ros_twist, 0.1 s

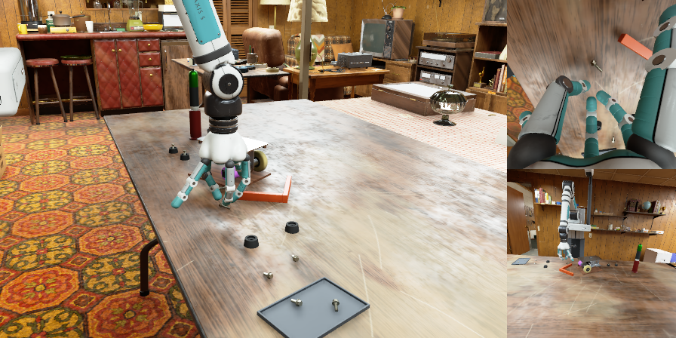R 529 -19 46, -1 0 -100, 52 -86 -1, 17, tips 0 -17 146, 113 -37 129, 10 13 146, -10 14 147, -111 -36 131. Base. Camera 230 -858 437, 38 86 -35, 92 -40 0

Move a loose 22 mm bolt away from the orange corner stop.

twist: {linear: {x: 0.030, y: 0.088, z: -0.048}, angular: {x: -0.02, y: -0.04, z: -0.05}}
gripper: {position: 0.017}
thumb: {thumb_x: 0.000, thumb_y: 0.000, thumb_z: 0.000}
index: {index_x: 0.000, index_y: 0.000, index_z: 0.000}
middle: {middle_x: 0.000, middle_y: 0.000, middle_z: 0.000}
ring: {ring_x: 0.000, ring_y: 0.000, ring_z: 0.000}
little: {little_x: 0.000, little_y: 0.000, little_z: 0.000}
cmd_vel: {linear: {x: 0.000, y: 0.000}, angular: {z: 0.00}}
